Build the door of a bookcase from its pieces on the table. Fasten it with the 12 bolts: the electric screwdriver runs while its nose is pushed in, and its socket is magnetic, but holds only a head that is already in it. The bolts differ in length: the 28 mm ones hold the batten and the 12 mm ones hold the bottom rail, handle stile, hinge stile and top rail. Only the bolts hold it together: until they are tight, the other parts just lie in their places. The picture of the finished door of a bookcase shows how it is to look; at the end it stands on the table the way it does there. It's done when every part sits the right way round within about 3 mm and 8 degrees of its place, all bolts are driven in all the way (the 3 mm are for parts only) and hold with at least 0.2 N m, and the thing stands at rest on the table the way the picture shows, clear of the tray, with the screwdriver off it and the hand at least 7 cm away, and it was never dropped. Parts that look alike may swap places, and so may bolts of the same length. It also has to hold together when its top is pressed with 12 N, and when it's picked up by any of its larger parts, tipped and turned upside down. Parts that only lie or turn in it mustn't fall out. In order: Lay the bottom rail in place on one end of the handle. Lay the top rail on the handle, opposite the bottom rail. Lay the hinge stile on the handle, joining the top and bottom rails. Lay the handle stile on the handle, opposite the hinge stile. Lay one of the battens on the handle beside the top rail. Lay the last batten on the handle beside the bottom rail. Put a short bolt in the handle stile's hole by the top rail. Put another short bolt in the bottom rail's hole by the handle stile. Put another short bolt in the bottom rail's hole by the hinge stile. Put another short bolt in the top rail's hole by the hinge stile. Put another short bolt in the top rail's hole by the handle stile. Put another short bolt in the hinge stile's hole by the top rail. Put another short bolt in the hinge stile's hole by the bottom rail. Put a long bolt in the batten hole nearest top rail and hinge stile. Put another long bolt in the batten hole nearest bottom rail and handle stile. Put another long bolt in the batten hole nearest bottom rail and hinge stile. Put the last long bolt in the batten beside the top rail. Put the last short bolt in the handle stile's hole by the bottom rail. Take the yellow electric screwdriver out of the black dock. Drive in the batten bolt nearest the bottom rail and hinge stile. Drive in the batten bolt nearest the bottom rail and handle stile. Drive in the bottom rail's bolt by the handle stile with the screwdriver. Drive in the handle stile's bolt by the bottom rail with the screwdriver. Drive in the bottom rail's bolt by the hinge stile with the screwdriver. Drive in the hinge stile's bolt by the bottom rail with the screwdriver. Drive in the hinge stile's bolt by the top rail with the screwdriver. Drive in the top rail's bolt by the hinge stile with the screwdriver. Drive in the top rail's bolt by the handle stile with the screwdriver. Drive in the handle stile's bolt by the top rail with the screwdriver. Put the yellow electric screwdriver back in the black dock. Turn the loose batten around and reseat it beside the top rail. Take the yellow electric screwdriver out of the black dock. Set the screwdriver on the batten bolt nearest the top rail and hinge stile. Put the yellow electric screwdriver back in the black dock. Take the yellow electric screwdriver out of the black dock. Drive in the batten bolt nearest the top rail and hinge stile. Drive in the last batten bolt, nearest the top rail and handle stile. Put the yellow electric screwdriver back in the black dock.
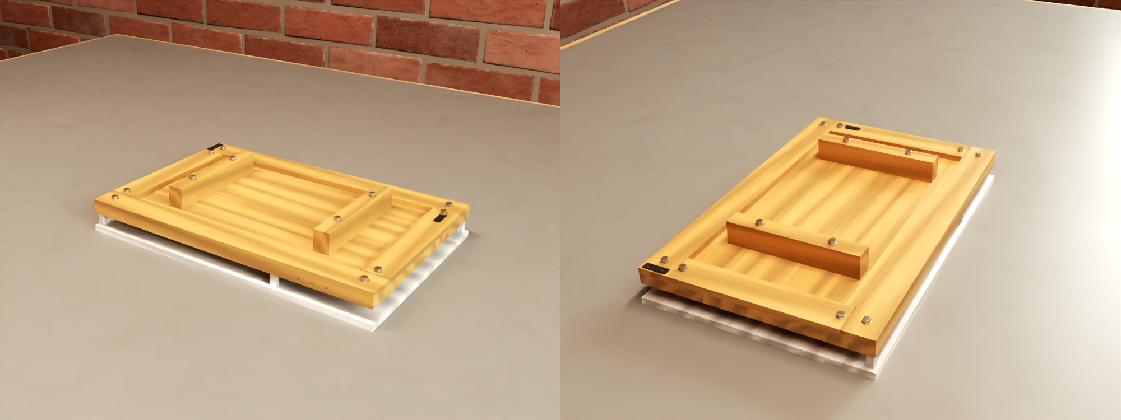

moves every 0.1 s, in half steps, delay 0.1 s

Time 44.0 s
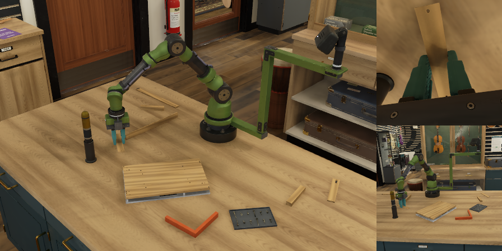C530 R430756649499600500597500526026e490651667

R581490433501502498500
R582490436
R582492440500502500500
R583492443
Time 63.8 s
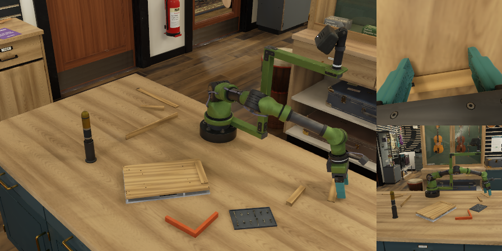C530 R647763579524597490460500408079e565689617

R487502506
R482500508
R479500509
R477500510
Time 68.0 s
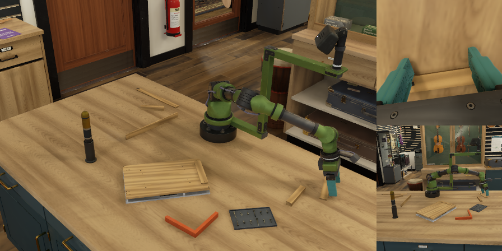C530 R640762582524597490461500408079e557685616

R500474500
R500462500500500500509
R500454500e496484505
R500450500500500500506
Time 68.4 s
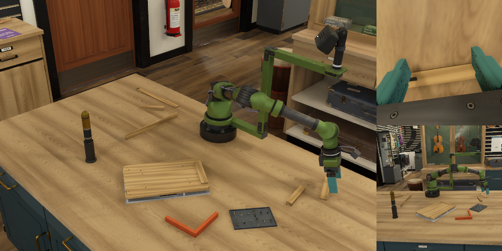C530 R640757582524597490461500408088e556683617

R498452499
R500456500
R500472500
hold
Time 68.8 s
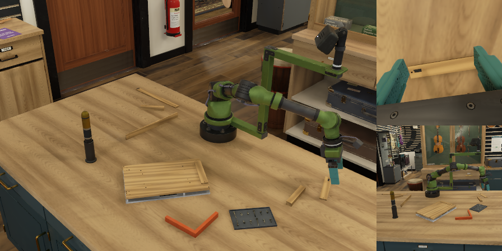C530 R640746582524597489460500408094e556678618

hold
hold
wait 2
R498502499501496503500
R496506499501490503500
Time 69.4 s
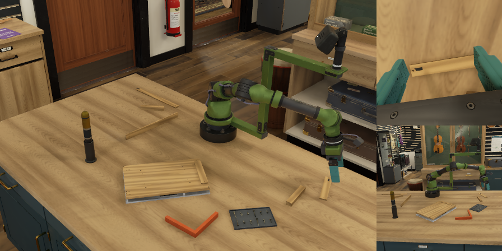C530 R640745582524597490461500408094e556678619

R491510496503482503500e504500501
R487512495502476505500
R485510494502470505500e507494505
R483512493503464503500e509492506
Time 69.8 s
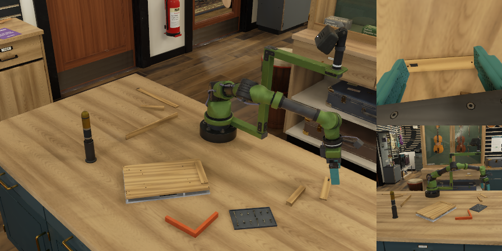C530 R638747582522597494472500404094e557678619

R482508491502460501500e509494506
R483506489503460499500e507496505
R486502488501460496500e509496506
R490498487500462496500e509496506
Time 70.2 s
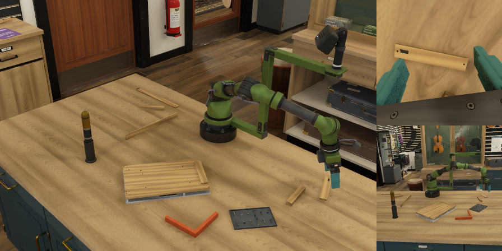C530 R635749580521598502500502400094e558677620

R494496489498468495500e507498503
R494496489498474495500
R495496491498482495500e504498501
R498498495499490497500
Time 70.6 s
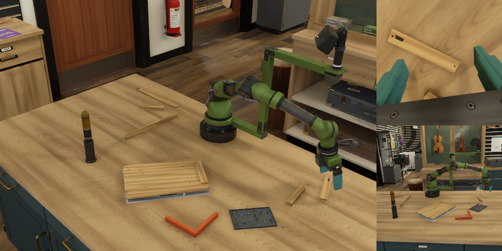C530 R633748577524597507524500403094e559676621

hold
hold
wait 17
R500500500500500500497
R499500502499496502500
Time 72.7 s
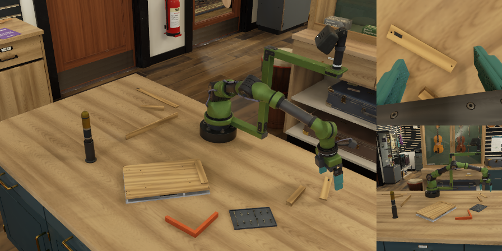C530 R633748577525597507529500404094e560676621

R501502503499492502487
R500504506499486504500e502512494
R499508508498478506476
R500510511497472507500e506522491
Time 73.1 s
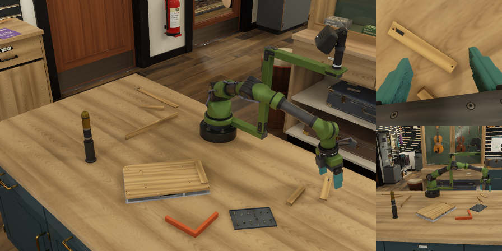C530 R632749578522597508536500407074e560677621

R500512515496466509487e508526490
R499512514494464510500e507524492
R501512513494464510490e507522494
R501512513494464509500e507522494
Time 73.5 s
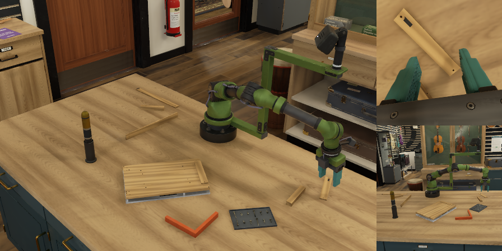C530 R633751580513599509559500419049e561682619

R501512513493464508495e506516496
R501512513491464507500e505512498
R501512513493464508500
R500512511493466508500e506506500
